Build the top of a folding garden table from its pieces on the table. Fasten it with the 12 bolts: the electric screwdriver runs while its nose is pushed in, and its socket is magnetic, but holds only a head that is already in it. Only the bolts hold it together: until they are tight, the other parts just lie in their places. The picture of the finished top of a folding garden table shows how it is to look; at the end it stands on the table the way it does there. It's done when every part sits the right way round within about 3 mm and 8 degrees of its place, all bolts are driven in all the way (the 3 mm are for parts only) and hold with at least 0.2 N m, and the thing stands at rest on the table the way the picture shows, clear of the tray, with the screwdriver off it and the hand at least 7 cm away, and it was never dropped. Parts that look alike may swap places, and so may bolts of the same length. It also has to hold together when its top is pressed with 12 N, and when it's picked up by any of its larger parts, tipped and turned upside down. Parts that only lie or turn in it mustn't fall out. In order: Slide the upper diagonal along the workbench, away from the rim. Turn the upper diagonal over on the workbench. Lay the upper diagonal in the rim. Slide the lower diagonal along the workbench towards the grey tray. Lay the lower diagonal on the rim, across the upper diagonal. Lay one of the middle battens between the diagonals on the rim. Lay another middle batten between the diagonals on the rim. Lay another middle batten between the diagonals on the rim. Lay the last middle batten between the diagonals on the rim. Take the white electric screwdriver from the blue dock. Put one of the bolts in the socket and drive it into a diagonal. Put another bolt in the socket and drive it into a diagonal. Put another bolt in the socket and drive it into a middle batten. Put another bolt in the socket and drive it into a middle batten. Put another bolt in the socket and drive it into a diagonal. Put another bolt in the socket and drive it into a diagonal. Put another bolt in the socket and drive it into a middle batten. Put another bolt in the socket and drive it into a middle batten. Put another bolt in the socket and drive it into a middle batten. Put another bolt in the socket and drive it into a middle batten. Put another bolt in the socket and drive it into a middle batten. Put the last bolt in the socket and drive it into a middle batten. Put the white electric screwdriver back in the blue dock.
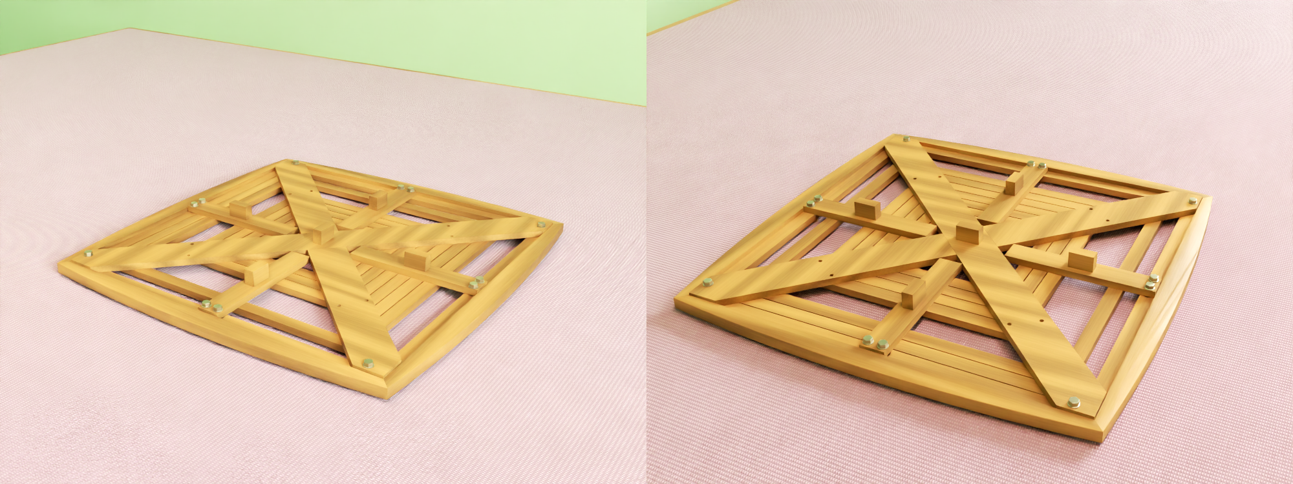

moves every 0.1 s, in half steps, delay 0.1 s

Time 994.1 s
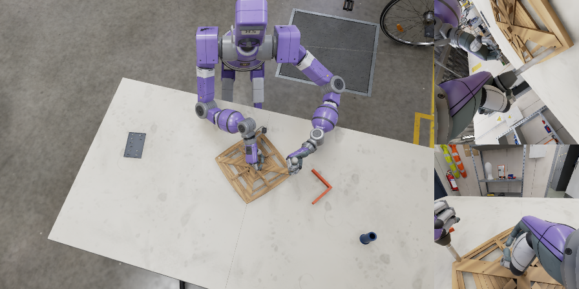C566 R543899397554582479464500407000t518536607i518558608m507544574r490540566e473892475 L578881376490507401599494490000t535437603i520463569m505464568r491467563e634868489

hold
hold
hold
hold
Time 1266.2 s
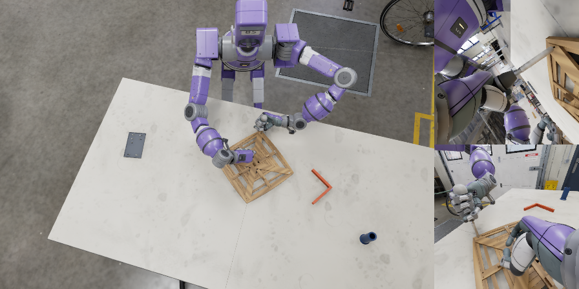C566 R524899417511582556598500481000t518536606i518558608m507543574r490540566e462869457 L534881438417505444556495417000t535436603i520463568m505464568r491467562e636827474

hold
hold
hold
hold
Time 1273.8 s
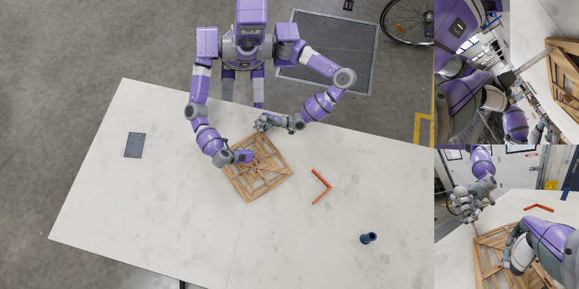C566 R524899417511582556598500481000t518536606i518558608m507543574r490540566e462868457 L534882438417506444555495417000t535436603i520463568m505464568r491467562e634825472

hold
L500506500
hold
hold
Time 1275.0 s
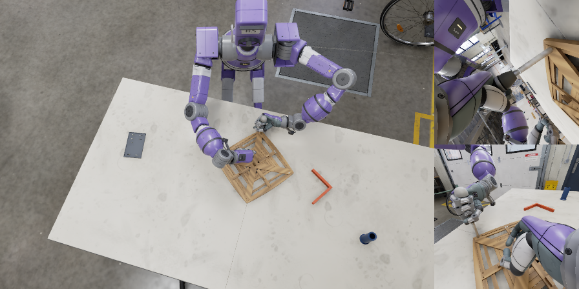C566 R524899417511582556598500481000t518536606i518558608m507543574r490540566e462868457 L534883438417506444556495417000t535436603i520463568m505464568r491467562e634826471

hold
hold
hold
L502506501
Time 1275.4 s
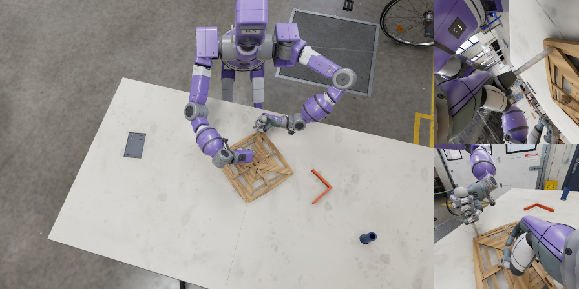C566 R524899417511582556598500481000t518536606i518558608m507543574r490540566e462868457 L534883438417506444556495417000t535436603i520463568m505464568r491467562e634826471

hold
Li502491489
hold
hold
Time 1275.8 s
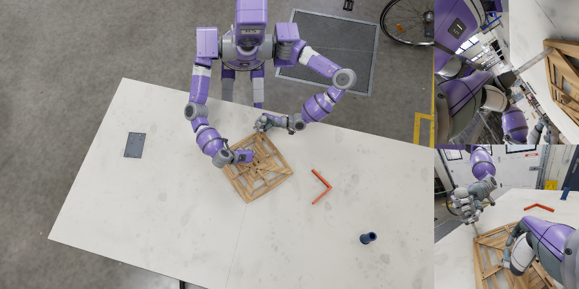C566 R524899417511582556598500481000t518536606i518558608m507543574r490540566e462868457 L534883438417506444555495417000t535436603i520463569m505464568r491467562e634826471

Lm501491492
hold
L500504500
L500506500m500491493
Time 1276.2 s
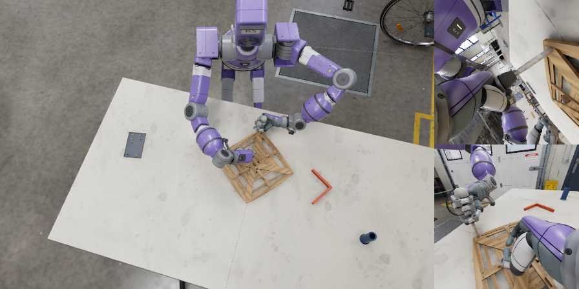C566 R524899417511582556598500481000t518536606i518558608m507543574r490540566e462868457 L534883438417506444556495417000t535437603i520463568m506464568r490466562e634826472

hold
hold
L500504500i501491488
Lr500492492
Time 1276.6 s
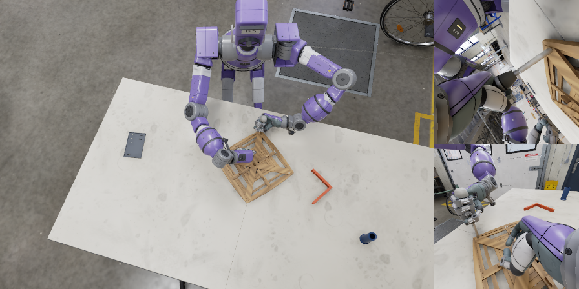C566 R524899417511582556598500481000t518536606i518558608m507543574r490540566e462868457 L534883438417506444556495417000t535437603i520463569m506464568r490466562e634826471

hold
hold
hold
Le492494489
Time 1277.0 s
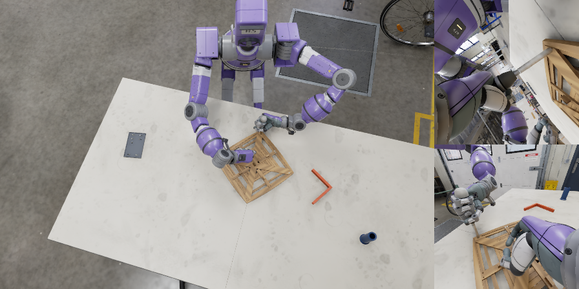C566 R524899417511582556598500481000t518536606i518558608m507543574r490540566e462868457 L534883438417506444555495417000t535436603i520463568m506464568r491466562e634826471

Re500500500 Lm499492492
Li501491488
hold
hold
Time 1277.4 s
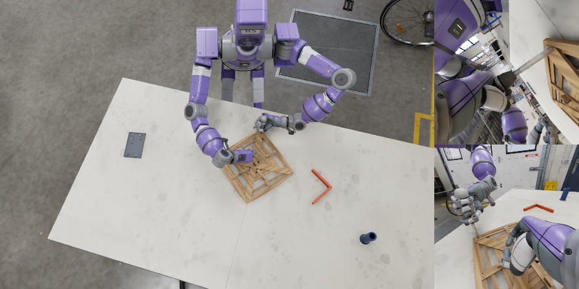C566 R524899417511582556598500481000t518536606i518558608m507543574r490540566e462868457 L534883438417506444555495417000t535436603i520463568m505464568r491466562e632823470

hold
hold
Lr499493492
hold
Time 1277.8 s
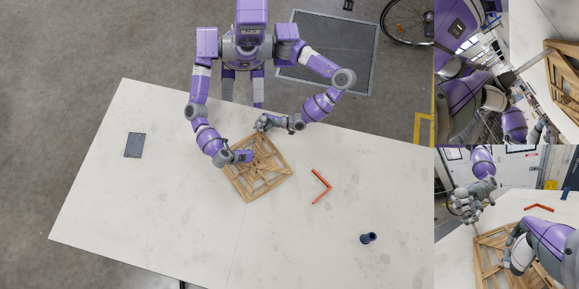C566 R524899417511582556598500481000t518536606i518558608m507543574r490540566e462868457 L534883438417506444555495417000t535436603i520463568m505464568r491466562e632823470

hold
Lm500491493
hold
hold
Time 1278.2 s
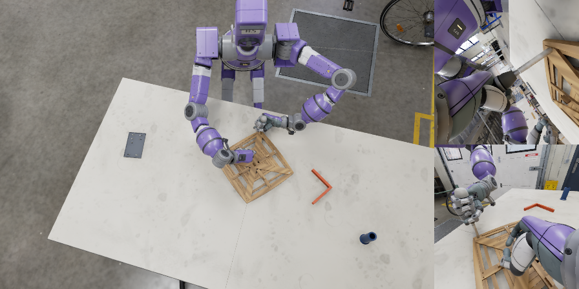C566 R524899417511582556598500481000t518536606i518558608m507543574r490540566e462868457 L534883438417506444555495417000t535436603i520463568m505464568r490466562e632823470

hold
Le505514504
R491498500500506500500 L500500500r500493491
R480494504498514499500 L498496499497500501500m501492492
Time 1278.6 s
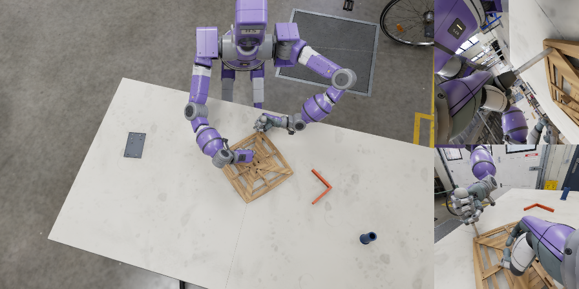C566 R524899417512582556598500480000t518536606i518558608m507543574r490540566e462868457 L534883438417506444555495417000t535436603i520463568m505464568r490466562e633824470

R463498509497524501500 L483498503496500489500e498494499
R450502512497532501500e428530545 L466504506492500474500
R443504513496536500500 L456510508492500465500
R444506515496538500500 L456512508493500463500m500491493
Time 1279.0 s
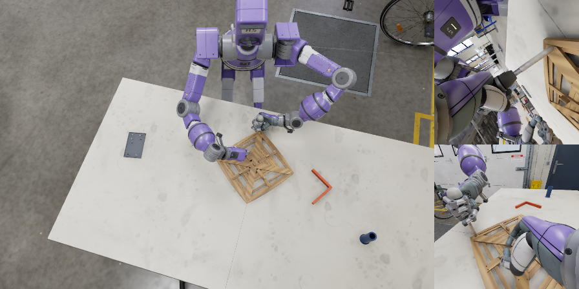C566 R515899419522584550591500459000t518536606i518558608m507543574r490540566e448874466 L529884439419518444554483417000t535436603i520463568m506464568r491467561e631820468

R445500514496538500500 L457514506493500463500
R445504514497538501500 L460516505492500465500
R442502515497540501500 L473512505495502473500m499491493r499492493
R440502514497540501500 L488504503496500485500
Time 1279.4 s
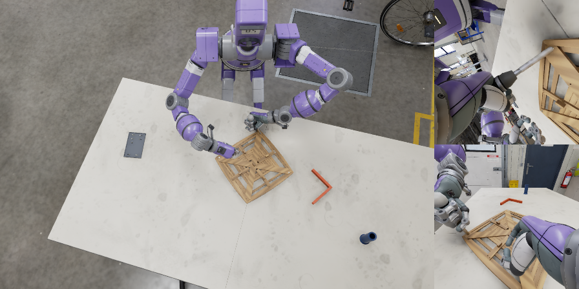C566 R504899422535585539576499435000t518536606i518558608m507543574r490540566e433877479 L521888440425533443548467418000t535436603i520463568m506464568r491467561e622814462

R444502515497538501500 L496494500498500495500
R446504516498538504500 L500486500
R446504516498538504500 L500474500
R447504514496538503500 L500468500
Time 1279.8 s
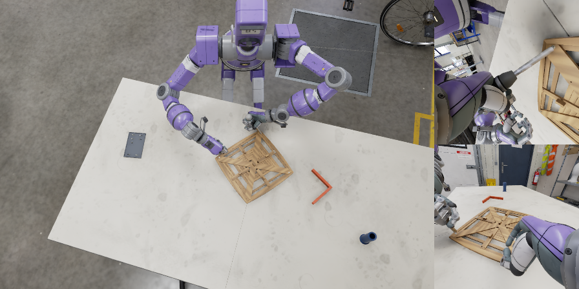C566 R492900424542587527556498417000t518536606i518558608m507543574r490540566e422876493 L521886440426534442547465419000t535436603i520463568m505464568r491467561e621811463

R444506515496540503500 L500472500i500491488
R446504516498540504500 L499478502
R446504516498538504500 L499488502
R447504514498538504500
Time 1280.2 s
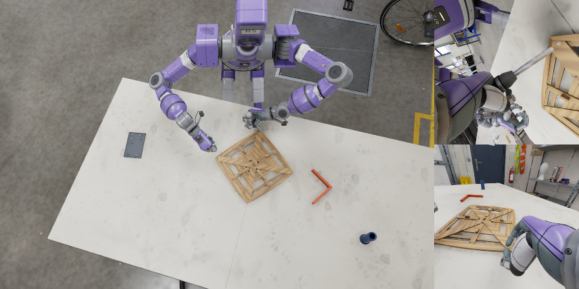C566 R481900427546588512530498405000t518536606i518558608m507543574r490540566e413871507 L521881440426534442547465419000t535436603i519463568m505464568r491467561e621806464

R447504514500538504500
R447502514500538504500 Li501491488
R447504514500538504500e475462548 Lr499492493
R447504514500538504500
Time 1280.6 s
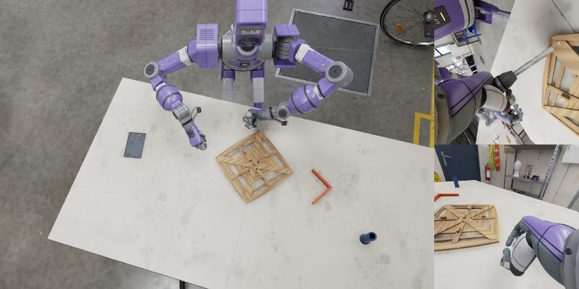C566 R470901429545589499503498400000t518536606i518558608m507543574r490540566e407863518 L521881440426534443547465419000t535436603i520463568m505464568r491467561e621806464

R445504514500540504500
R445504514500540504500 Lm500491493
R444504515500540504500
R446506516502540505500
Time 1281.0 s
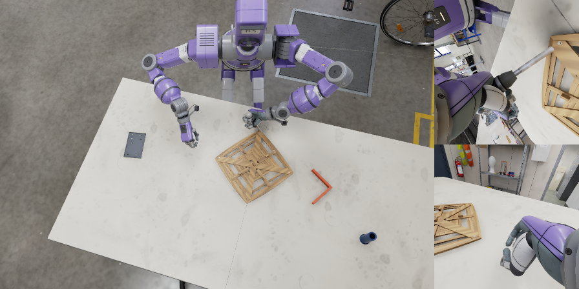C566 R458902432540591487475497403000t518536606i518558608m507543574r490540566e406861527 L521881440426534443547465419000t535436603i520463568m505464568r490466562e621806464

R446506516502540505500
R447504514503540504500
R448504515503538504500
R449506513505538504500 Li502491487
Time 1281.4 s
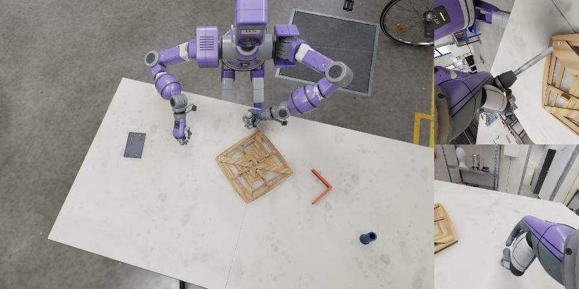C566 R447903434533592478449497414000t518536606i518558608m507543574r490540566e409866534 L521881440426534442547465419000t535436603i520463568m505464568r490466562e621806464

R449506513505540504500
R448506511503540504500
R448504511503540504500
R450504512505538504500
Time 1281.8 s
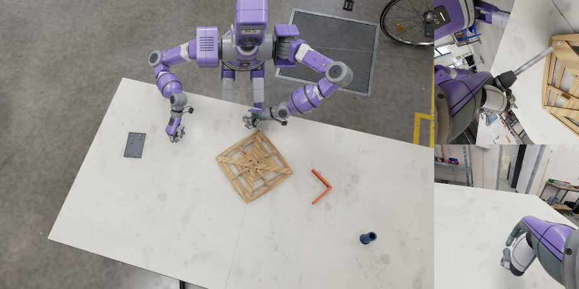C566 R437904436525593472429498429000t518536606i518558608m507543574r490540566e411870536 L521881440426534442547465419000t535436603i520463568m505464568r490466562e621806464

R449504513505538504500
R450504512505538503500 Lr500492492
R450504512504540502500
R450506512504538502500e502508487 Li501491487
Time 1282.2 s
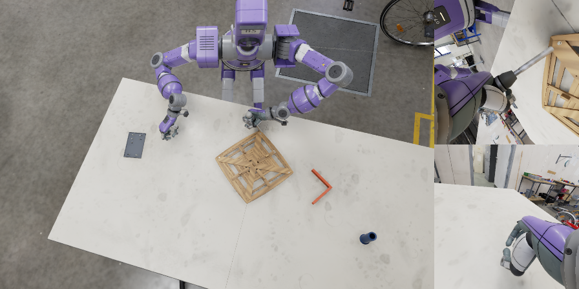C566 R426904439515594469412498452000t518536606i518558608m507543574r490540566e414873536 L521881440426534442547465419000t535436603i520463568m505464568r491466561e621806464

R450504512505538503500
R446502512505540503500
R448502511504540502500
R447504513504540500500
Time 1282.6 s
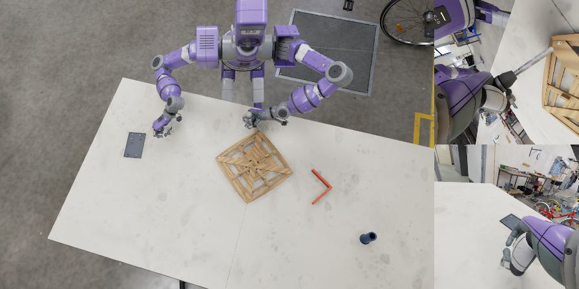C566 R415905441505595469402498478000t518536606i518558608m507543574r490540566e414875533 L521881440426534442547465419000t535436603i520463568m505464568r491467561e621806464

R447502513504538500500
R447502510504538500500
R445504509506538501500e499500473
R446506512506540501500
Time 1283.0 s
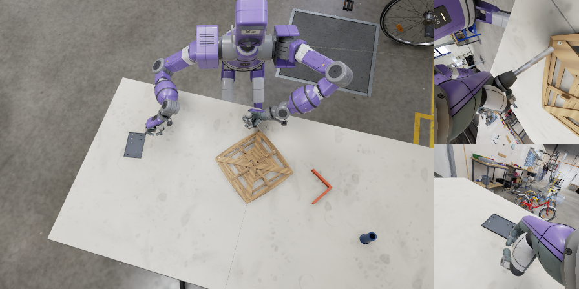C566 R403906444497596472400499506000t518536606i518558608m507543574r490540566e415877529 L521881440426534442547465419000t535436603i520463568m505464568r491467561e621806464

R448504511504540500500 Li500491487
R450502512503540499500
R448502511504538497500
R445502514505540498500 Lr499492492
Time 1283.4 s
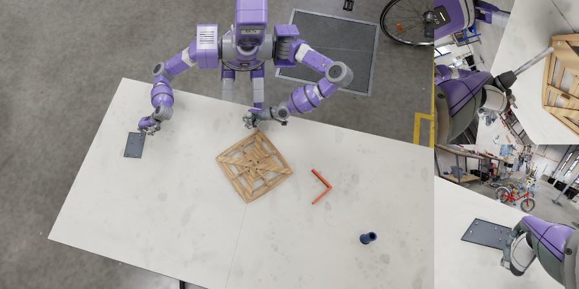C566 R391907447491597477407500537000t518536606i518558608m507543574r490540566e416878522 L521881440426534442547465419000t535436603i520463568m505464568r491466561e621806464

R445504514505538498500e497494470
R446504512503538499500e489484472
R448510511503538499500e486476473
R453518511504536497500e488478474
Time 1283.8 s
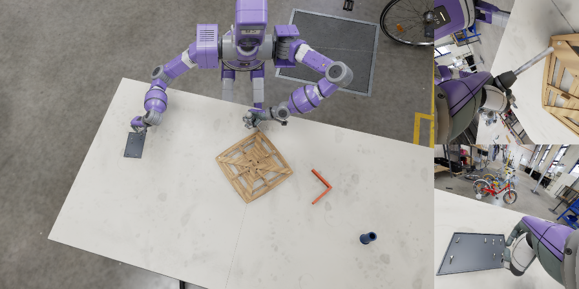C566 R379908449487598483421500561000t518536606i518558608m507543574r490540566e414875516 L521881440426534442547465419000t535436603i520463568m505464568r491467561e621806464

R468532507501524498500 Li501491488
R488542503500510500500
R499530502
R500512500
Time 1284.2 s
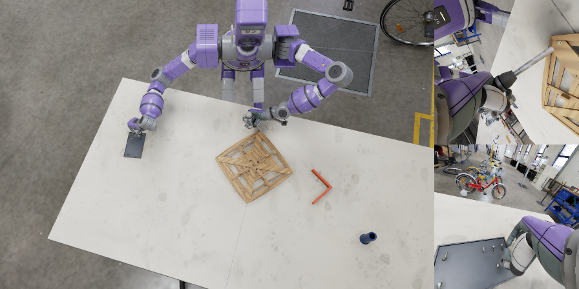C566 R375915450486598485428500569000t518536606i518558608m507543574r490540566e415876513 L521881440426534442547465419000t535436603i520463568m505464568r491467561e621806464

R500502500
hold
Lr499492493
hold
Li502491488
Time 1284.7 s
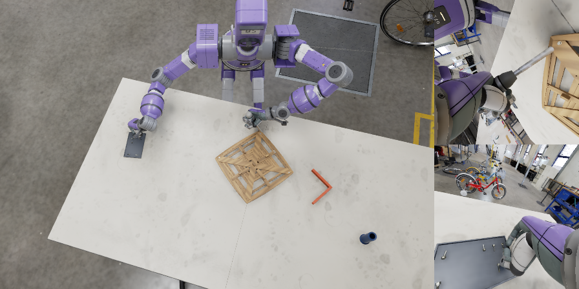C566 R375915450485598485428500569000t518536606i518558608m507543574r490540566e415876514 L521881440426534442547465419000t535436603i520463568m505464568r490466561e621806464

hold
hold
hold
hold
hold
hold
hold
Li501491487
hold
hold
hold
Lr500492492
hold
hold
hold
hold
hold
Li500491488
hold
hold
hold
hold
hold
hold
Li501491488r499492492
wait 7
Li502491488
hold
hold
hold
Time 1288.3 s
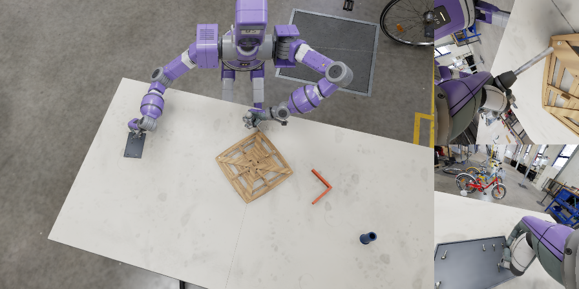C566 R375915450486598485428500569000t518536606i518558608m507543574r490540566e415876514 L521881440426534442547465419000t535436603i520463568m505464568r490466561e621806464

hold
hold
hold
Lr499492493
Li501491487
hold
Lm500492492
hold
hold
hold
hold
Lm500491493
Li500491488
hold
hold
hold
hold
Li501491488
hold
hold
hold
hold
hold
hold
Lr500492492
hold
Lm499491493
Li502491488
hold
hold
hold
Li501491488
Lm500491493
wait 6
Lr499492493
hold
hold
hold
hold
R499500497500492500500
